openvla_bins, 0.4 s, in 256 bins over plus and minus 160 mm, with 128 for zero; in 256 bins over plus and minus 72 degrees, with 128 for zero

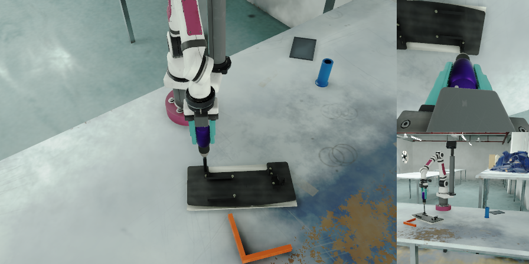R 13 19 877, 6 63 77, -100 4 4, 37. Camera 857, -6 -65 -76

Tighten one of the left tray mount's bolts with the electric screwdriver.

128 128 128 128 128 128 0
